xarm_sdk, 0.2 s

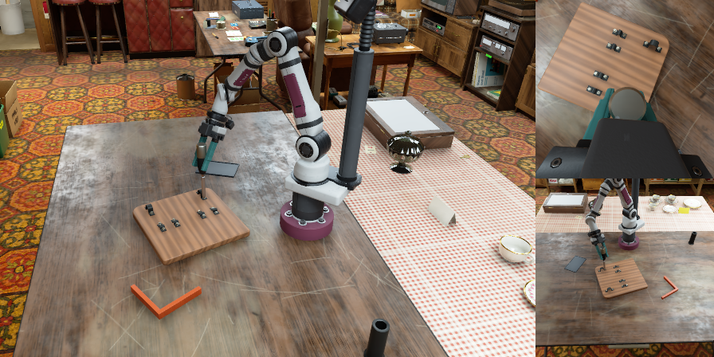R 97 -344 156, 49 -8 -87, -17 -99 0, 32. Camera 1142 506 932, -74 -42 -52, -51 86 3
arm.set_servo_cartesian([97.5, -343.7, 156.4, -180.0, -29.7, -9.6])
arm.set_gripper_position(338)

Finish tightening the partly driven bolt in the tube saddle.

arm.set_servo_cartesian([97.5, -343.7, 152.6, -180.0, -29.7, -9.6])
arm.set_gripper_position(1)
